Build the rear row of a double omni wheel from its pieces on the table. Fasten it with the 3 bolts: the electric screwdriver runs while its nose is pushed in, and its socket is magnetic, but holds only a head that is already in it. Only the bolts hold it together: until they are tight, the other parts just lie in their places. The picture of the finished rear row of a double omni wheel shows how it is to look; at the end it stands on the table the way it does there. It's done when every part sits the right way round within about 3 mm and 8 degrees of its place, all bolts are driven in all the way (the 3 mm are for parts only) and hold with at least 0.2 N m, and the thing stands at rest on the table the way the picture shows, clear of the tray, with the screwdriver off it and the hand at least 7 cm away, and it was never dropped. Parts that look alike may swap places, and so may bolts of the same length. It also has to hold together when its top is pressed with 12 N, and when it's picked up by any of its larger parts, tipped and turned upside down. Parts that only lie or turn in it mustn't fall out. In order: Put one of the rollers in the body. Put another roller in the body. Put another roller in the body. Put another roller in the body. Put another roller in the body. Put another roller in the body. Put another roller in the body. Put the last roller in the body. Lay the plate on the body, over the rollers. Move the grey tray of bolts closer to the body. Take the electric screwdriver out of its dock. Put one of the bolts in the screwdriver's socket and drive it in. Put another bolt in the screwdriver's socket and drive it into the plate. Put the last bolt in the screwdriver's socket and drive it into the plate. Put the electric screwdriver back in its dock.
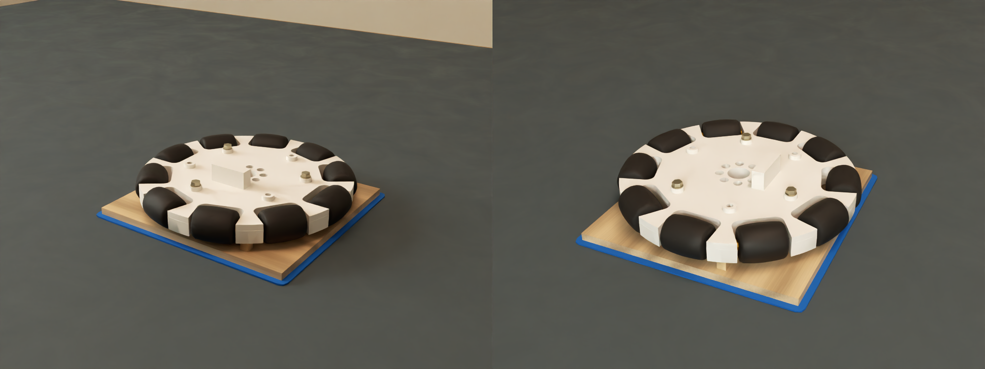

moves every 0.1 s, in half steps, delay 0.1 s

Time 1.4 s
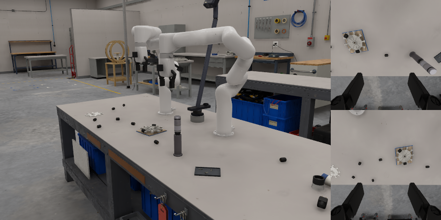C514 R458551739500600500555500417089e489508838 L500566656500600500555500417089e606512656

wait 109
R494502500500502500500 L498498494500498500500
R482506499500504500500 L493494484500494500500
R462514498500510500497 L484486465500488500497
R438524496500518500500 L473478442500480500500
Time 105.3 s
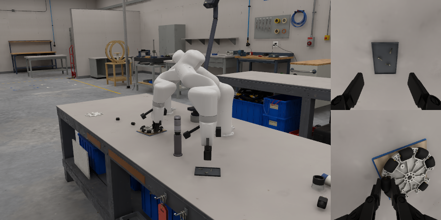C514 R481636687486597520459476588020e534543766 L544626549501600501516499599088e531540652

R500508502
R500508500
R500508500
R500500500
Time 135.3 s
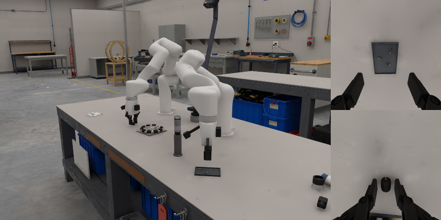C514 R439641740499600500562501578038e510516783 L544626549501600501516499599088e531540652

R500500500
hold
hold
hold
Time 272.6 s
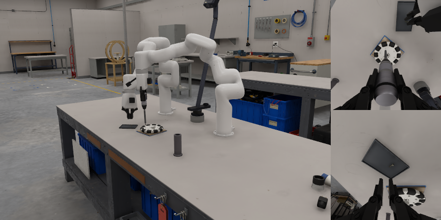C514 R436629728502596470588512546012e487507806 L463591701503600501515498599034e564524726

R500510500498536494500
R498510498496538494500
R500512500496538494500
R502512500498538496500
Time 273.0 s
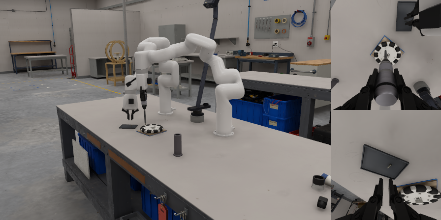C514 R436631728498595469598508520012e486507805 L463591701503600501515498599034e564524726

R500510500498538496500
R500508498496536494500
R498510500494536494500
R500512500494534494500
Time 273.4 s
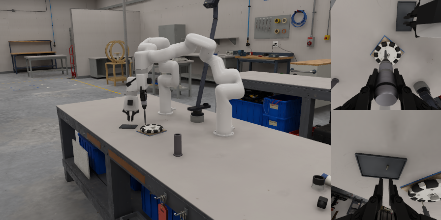C514 R436633728493595469600504491012e486507803 L463591701503600501515498599034e564524726

R498516500496524496500
R498520500500512498500
R498514500
R500506500
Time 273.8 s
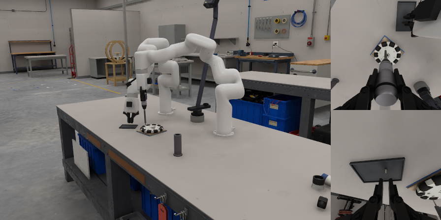C514 R436636728491594468596500473012e485508800 L463591701503600501515498599034e564524726

hold
hold
hold
hold
hold
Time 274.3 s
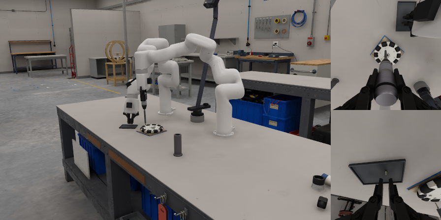C514 R436637728491594468596500473012e484509799 L463591701503600501515498599034e564524726

hold
hold
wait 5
L498502500
L498506500e496508508
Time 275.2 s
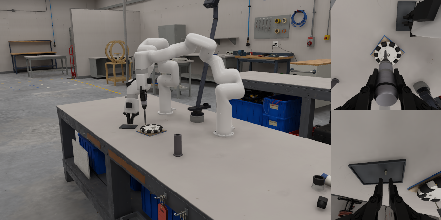C514 R436637728491594468596500473012e484509799 L463591701503600501515498599034e564524726

L498510500
L498510500
L496508498
L498508502
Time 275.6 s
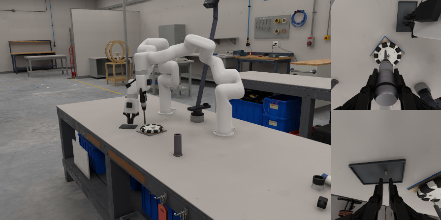C514 R436637728491594468596500473012e484509799 L462593701503600501514498599034e563525727

L500506502
L502506500
L500506500
L500508500
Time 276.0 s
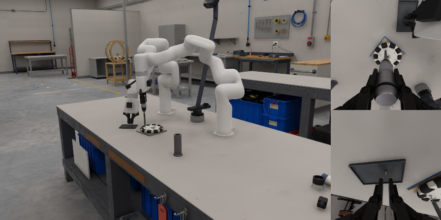C514 R436637728491594468596500473012e484509799 L462595701503600501514498599034e563526727

L500508500
L500508500
L500506500
hold
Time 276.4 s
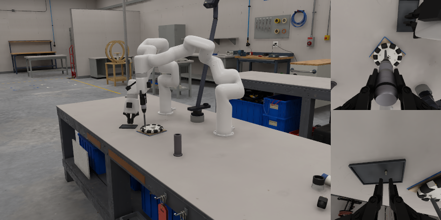C514 R436637728491594468596500473012e484509799 L462597701503600501515498599034e563526728

L500498500
hold
hold
hold
hold
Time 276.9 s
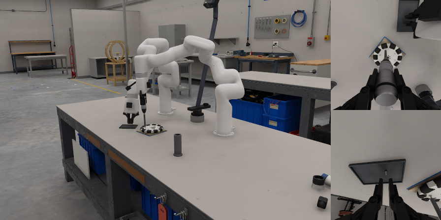C514 R436637728491594468596500473012e484509799 L462597701503600501515498599034e563526728

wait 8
L500502500
L500508500
L500514500
L502514500
L502512500
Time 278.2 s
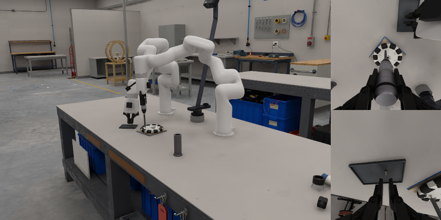C514 R436637728491594468596500473012e484509799 L462598701504600501515498599034e562526727

hold
hold
hold
hold
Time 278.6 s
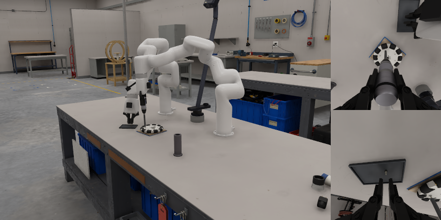C514 R436637728491594468596500473012e484509799 L462598701503600502515498599034e563526727

hold
Le508468464
L502512500
L502512500
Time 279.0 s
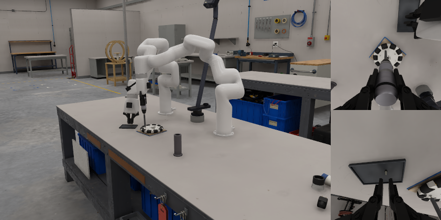C514 R436637728491594468596500473012e484509799 L462598701503600501515499599034e563524725

hold
L502512502
hold
L502514500
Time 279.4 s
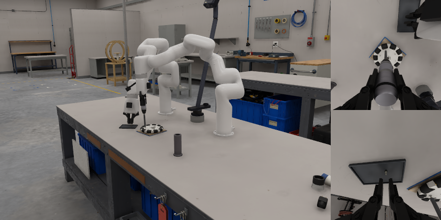C514 R436637728491594468596500473012e484509799 L462598701503600501515498599034e563522723

hold
hold
hold
R500504500
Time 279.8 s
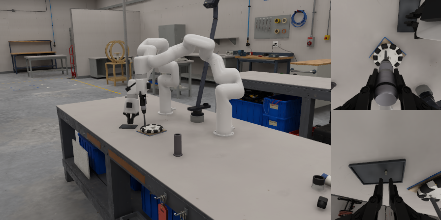C514 R436637728491594468596500473012e484509799 L462598701504600501515498599034e563522723

R500508502
R500510502
R502510502 L504514502
R502510502
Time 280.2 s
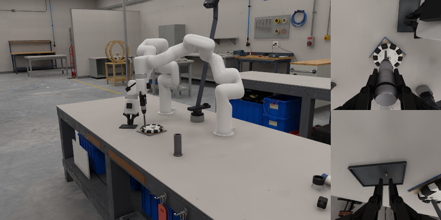C514 R436639728491594468596500473012e484509798 L462599701504600501515498599034e563522723

R502510502
R500508500
R500508500
R500508500
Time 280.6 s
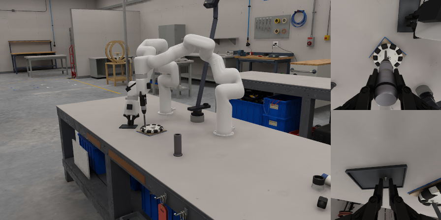C514 R436640729491594468596500473012e483510796 L462599701503600501515498599034e563522723

R500506500 L502512500
R500506500
R500500500
hold
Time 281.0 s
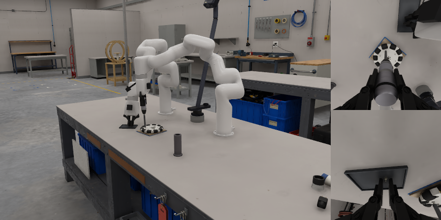C514 R436641728491594468596500473012e482510796 L462599701503600501515498599034e563522723

L502512502
hold
hold
hold
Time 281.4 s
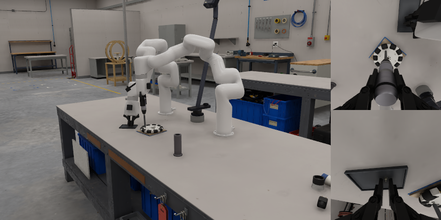C514 R436641728491594468596500473012e482510796 L462599701504600501515498599034e563522723

L502512500
R500502500
R500504500500500500488 L502514500
hold
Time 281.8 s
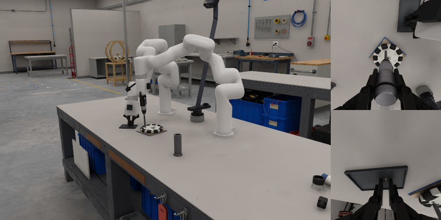C514 R436641728491594468596500473012e482510795 L462599701504600501515498599034e563522723

hold
L504512502
hold
L502514502
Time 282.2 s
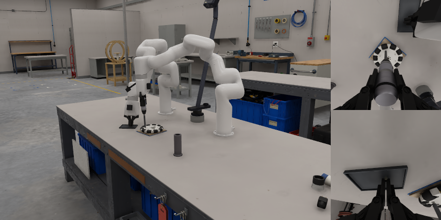C514 R436641728491594468596500473002e482510795 L462599701503600501515498599034e563522723

hold
hold
hold
hold
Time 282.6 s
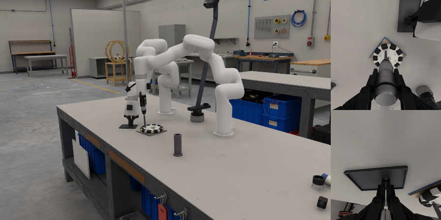C514 R436641728491594468596500473002e482510795 L462599701504600501515498599034e563522723

hold
hold
hold
hold
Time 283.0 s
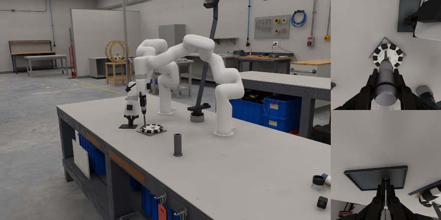C514 R436641728491594468596500473002e482510795 L462599701504600501514498599034e563522723

hold
hold
hold
hold
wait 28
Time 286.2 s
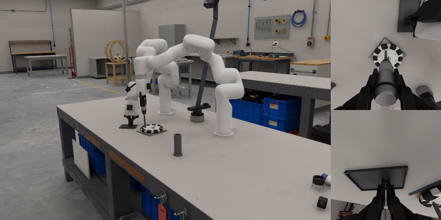C514 R436641728491594468596500473002e482510795 L462599701504600501515498599034e563522723

hold
hold
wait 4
R500502502
R500492502
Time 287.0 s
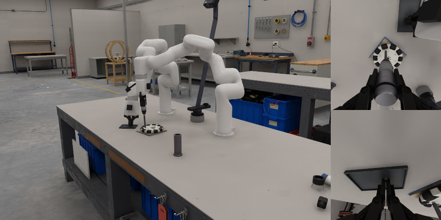C514 R436641728491594468596500473002e482510795 L462599701504600501515498599034e563522723

R500480502
R500474498502488502500
R500478498506474502500
R500480500506466502500
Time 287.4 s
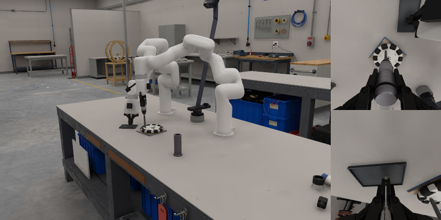C514 R436638728491594469597501477002e484509798 L462599701504600501515498599034e563522723

R500478500506464502500
R500480500506462502500
R500482500506462502500
R500484500504462502500
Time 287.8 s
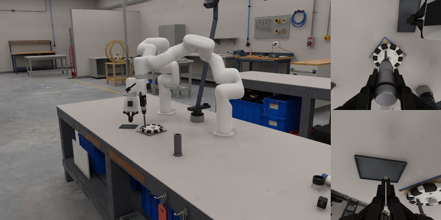C514 R436634729497596472600504503002e485508802 L462599701504600501515498599034e563522723

R500484500504462502500
R500482498504462502500
R500482500504462502500
R500484502502462500500
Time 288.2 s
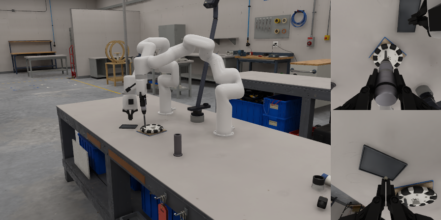C514 R436630728502597475595506532002e486507805 L462599701504600501515498599034e563522723

R498482500502462500500
R498486498502464500500
R498488500502462500500
R496490500500462500500
